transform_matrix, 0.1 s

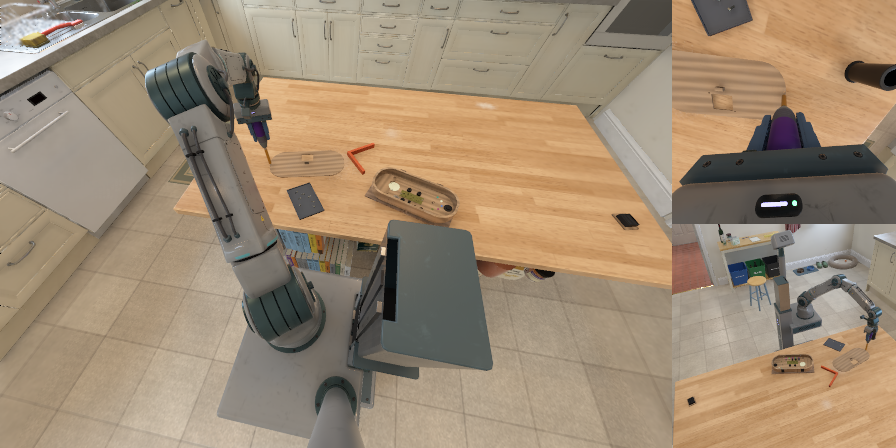R 325 -564 142, 0 -1 -100, 92 40 0, 34. Base. Head -80 58. Camera -64 82 667, 9 -52 -85, -99 -17 0
matrix: -0.401 0.916 0.001 0.325 0.916 0.401 -0.008 -0.564 -0.008 -0.003 -1.000 0.142; gripper: 0.034
base: 0.000 0.000 0.000
head: -1.397 1.014

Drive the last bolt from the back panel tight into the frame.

matrix: -0.652 0.759 0.003 0.324 0.759 0.652 -0.008 -0.564 -0.008 -0.003 -1.000 0.141; gripper: 0.024
head: -1.395 1.014
